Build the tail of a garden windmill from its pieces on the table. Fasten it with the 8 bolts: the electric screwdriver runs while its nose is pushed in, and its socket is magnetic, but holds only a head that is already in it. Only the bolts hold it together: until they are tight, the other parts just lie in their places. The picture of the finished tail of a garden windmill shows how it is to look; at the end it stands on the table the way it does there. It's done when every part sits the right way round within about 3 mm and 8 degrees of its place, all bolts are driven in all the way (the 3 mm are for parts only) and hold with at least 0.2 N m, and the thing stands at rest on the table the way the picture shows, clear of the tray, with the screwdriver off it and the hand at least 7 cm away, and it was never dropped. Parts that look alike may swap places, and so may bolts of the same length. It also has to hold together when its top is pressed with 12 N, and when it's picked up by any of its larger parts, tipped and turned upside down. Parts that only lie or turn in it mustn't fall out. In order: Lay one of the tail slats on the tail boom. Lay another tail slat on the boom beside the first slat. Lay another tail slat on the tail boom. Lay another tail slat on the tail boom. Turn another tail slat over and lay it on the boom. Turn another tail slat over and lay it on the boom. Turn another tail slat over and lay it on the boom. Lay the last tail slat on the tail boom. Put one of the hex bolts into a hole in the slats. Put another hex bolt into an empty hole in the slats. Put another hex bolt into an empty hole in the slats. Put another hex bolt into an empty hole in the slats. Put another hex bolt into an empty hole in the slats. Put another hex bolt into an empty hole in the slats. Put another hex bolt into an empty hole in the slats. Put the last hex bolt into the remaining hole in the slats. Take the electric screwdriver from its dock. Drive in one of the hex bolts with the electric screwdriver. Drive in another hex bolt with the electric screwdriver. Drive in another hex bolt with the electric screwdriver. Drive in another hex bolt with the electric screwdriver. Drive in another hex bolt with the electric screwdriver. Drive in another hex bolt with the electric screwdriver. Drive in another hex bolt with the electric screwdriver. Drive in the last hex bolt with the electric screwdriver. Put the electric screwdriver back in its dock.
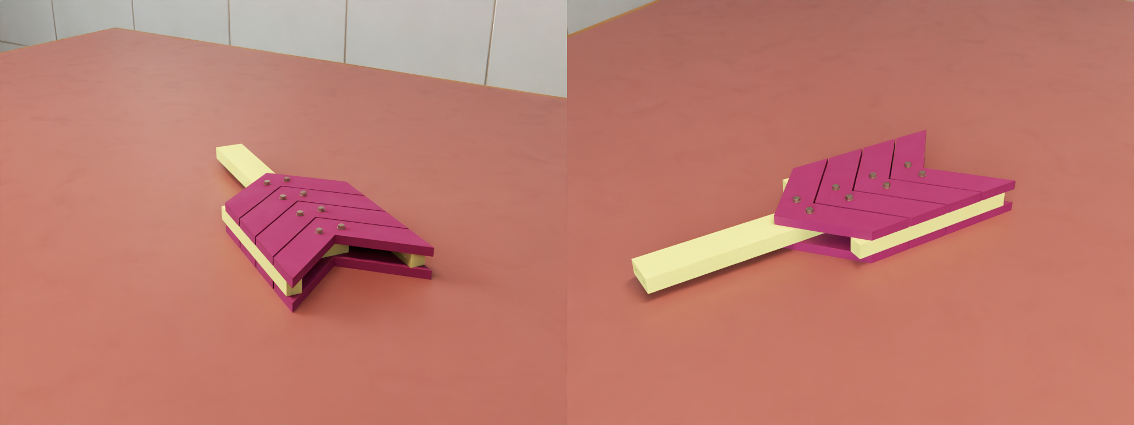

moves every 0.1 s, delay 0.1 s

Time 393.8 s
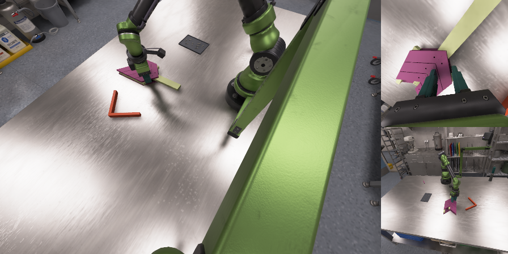C567 R445621367494598518534519408036e509517367

R500500501500500500500
hold
hold
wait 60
R500498500
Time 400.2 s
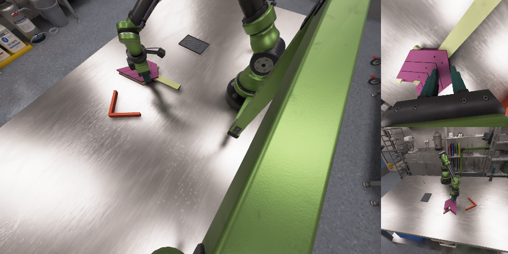C567 R445621367494598518534519408031e509516365

R500495500
R502489502
R505484505500500500497
R511481514499501500507
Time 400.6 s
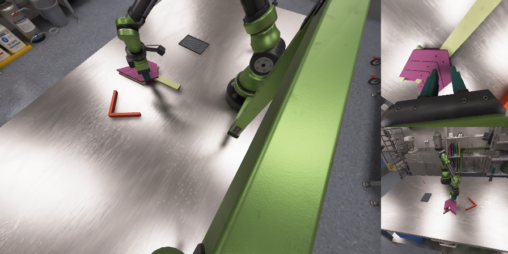C567 R445618368494598518534519408031e510515365

R518481523
R524484530499502500500
R529488534499503499500
R533491537498503499500
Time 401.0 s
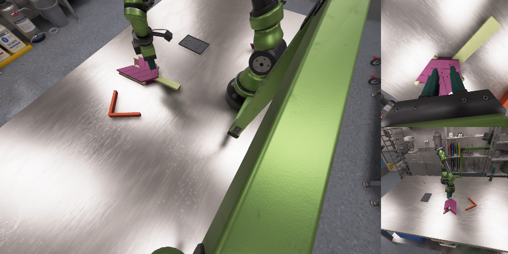C567 R454610378494598517532518407028e519509367

R536493538498502499500
R539494537499502499500
R540494536499503499500
R541495534498503499500
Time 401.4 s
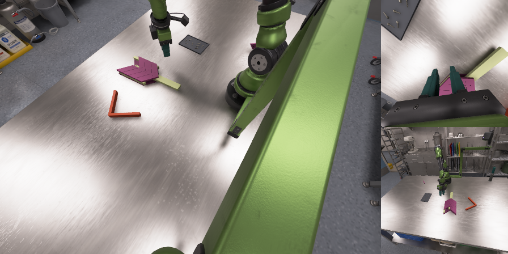C567 R469607394496599515529515406028e531505369

R542496532498503499500
R544496530499503499500
R545497528499503500500
R546498526499503500500
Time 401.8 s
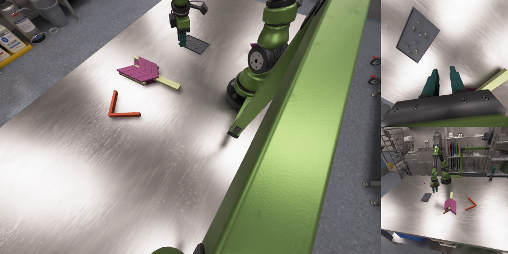C567 R488606407497599512525513404028e541501368

R547499524499502499500
R547499522498502499500
R545499519498503499500
R547499518499503499500
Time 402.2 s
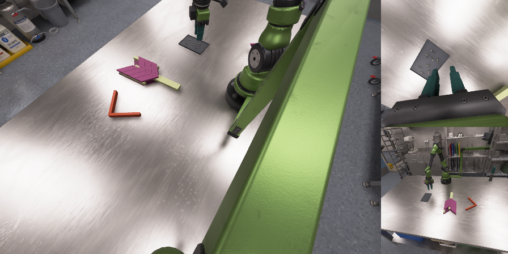C567 R508605417497600510522510403028e548500366

R549499517499503499500
R552500516499503499500
R554501513498503499500e505499498
R555502511498502499500
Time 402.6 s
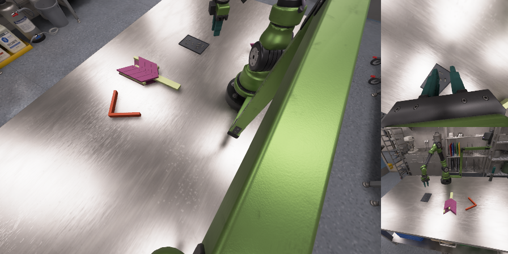C567 R529605424499600508518508402028e553499364

R554503510498502499500e503501503
R555504508498503499500
R554505506499503500500e503502508
R555506504499503500500
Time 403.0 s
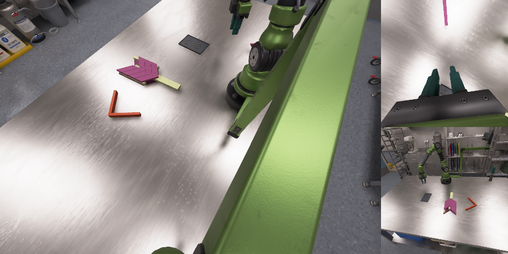C567 R552606428499600504514504401028e555499365

R553507502498503499500e502504513
R551508499498503499500e501505516
R546509498499502499500
R542512497499502499500e502507519
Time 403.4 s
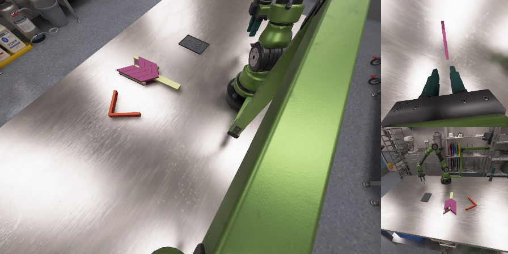C567 R574610429499600502509502400028e556501371

R537514496499502499500e499509521
R525515497499501499500
R515515498499501499500
R507512499e498506512
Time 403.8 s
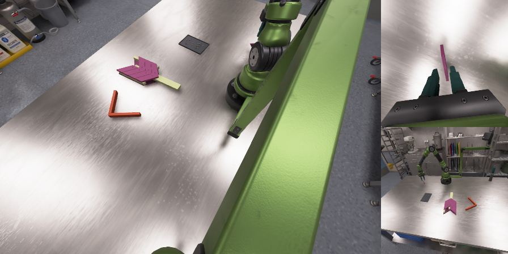C567 R588616427500600500507500400028e557504379

R502507500
hold
hold
hold
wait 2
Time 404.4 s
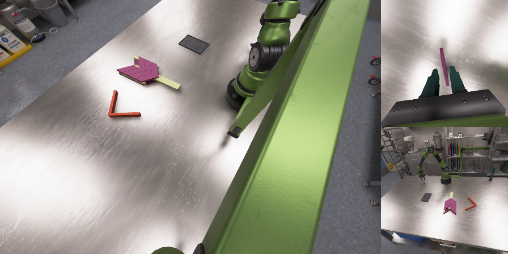C567 R589618427500600500507500400028e556506382

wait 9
R501502500
R501504500
R500508500
R500511499500501500500
R500510499
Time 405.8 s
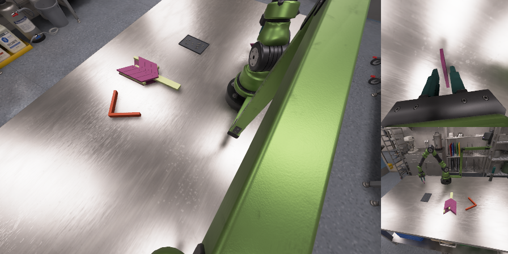C567 R589620427500600500507500400028e557507383

R499506500500500500492
hold
hold
R501500500500500500492
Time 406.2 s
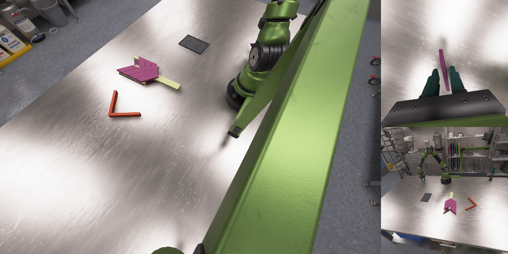C567 R589623427500600500506500400020e557508385

hold
R500500500500500500495
hold
R500500500500500500497
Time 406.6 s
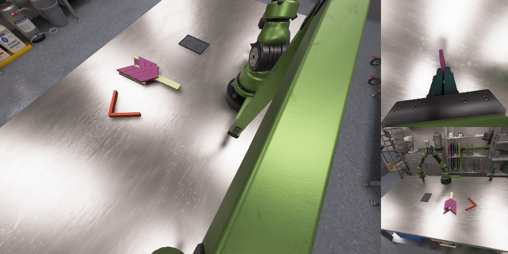C567 R589623427500600500506500400008e557508385

hold
hold
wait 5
Re514497493
hold
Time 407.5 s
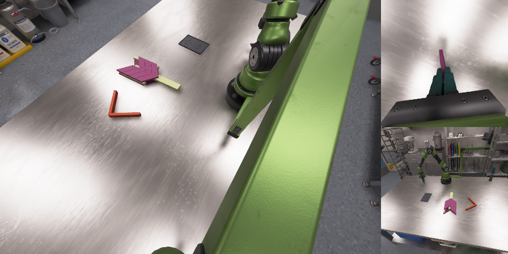C567 R589623427500600500506500400007e557508385

hold
hold
hold
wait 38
R500498500
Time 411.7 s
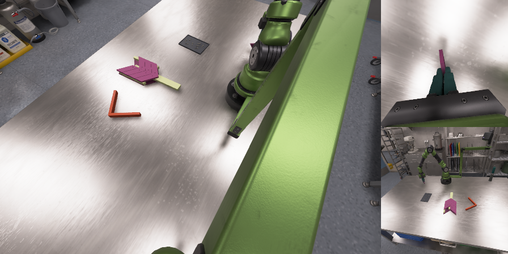C567 R589623427501600500506500400007e561507384

R499494500500501500500
R496487499500502500500e490495492
R491481499500504500500
R479478498500510500500e483490481
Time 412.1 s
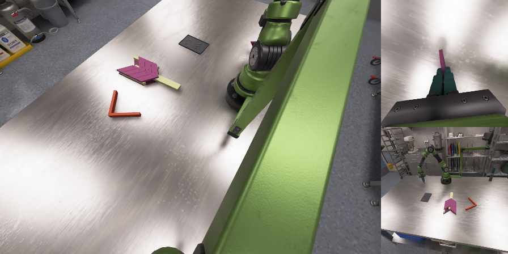C567 R588619427501600500504500400007e559506382

R468478497500516500500
R457483495501521500500
R451488493502524500500
R449493491504525499500
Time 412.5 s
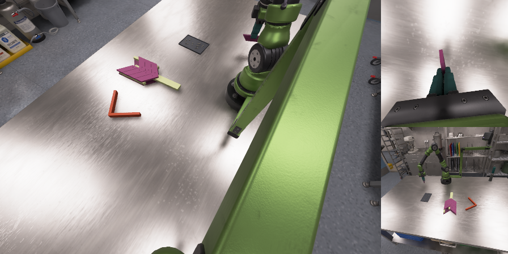C567 R573611425501600501479501402007e552501372

R451497490507526497500
R459500490509523495500
R465501490511520494500e494496478
R468501490512518493500
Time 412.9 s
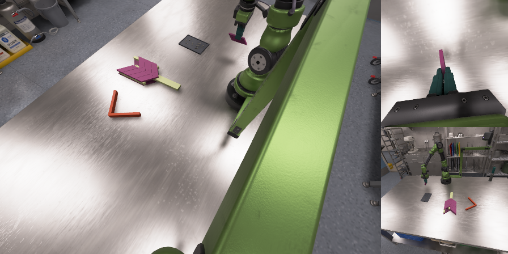C567 R554610421509599511448514416007e549498360

R469502489512517491500e488499486
R472502489512515490500
R473503488512513489500
R469506484514511486500e453510487
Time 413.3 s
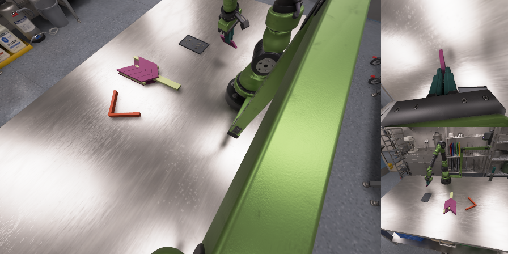C567 R542611416527593525435536434007e544498354

R464510481517509483500
R464514479517505482500
R468518478515502483500
R475520482512501487500
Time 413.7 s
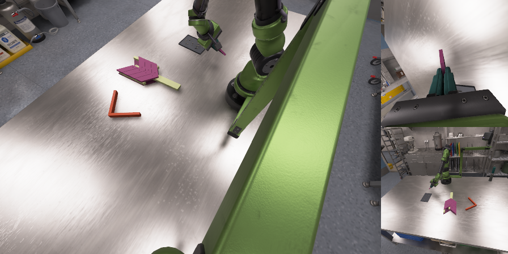C567 R527615408551575541442566452007e519506346

R483520487508501491500
R491517493504500495500
R496512498
R499506500
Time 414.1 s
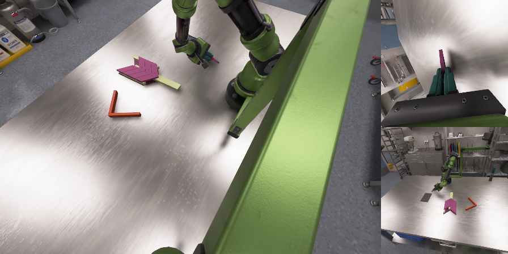C567 R521623403560563549450577461007e501520337

R500503500499500500508
hold
R500501500
hold
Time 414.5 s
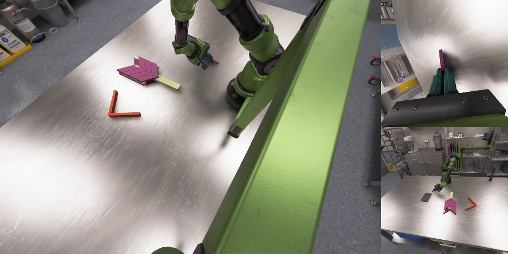C567 R521624403560563548451577460007e500521337

hold
hold
hold
R499500499
R498500499
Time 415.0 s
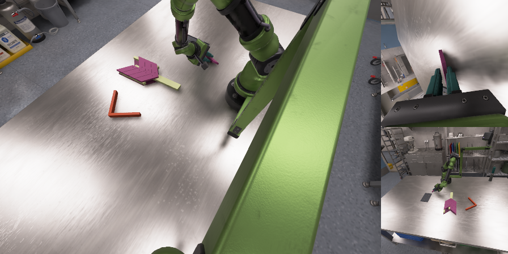C567 R521624403560564548450577460015e500521337

R496500497
R495500496
R494500495
R494500495
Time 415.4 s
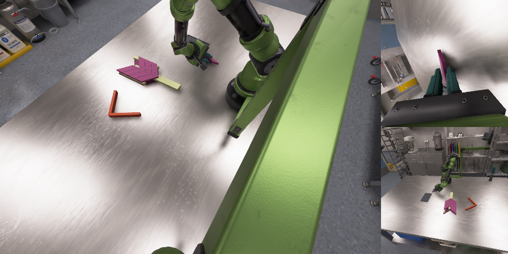C567 R520624402560564548450577460015e500521336

R495500497
R497500498
hold
hold
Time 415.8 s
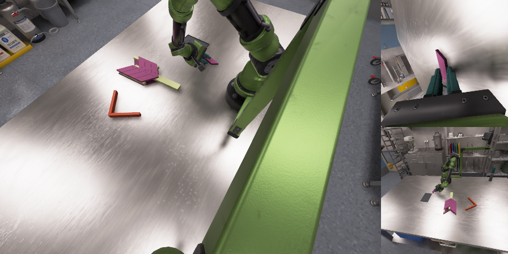C567 R518624401560564548450577460015e500521336

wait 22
R499499500
R499497500500500500527
R499492500498500503500
R500486500495500506500
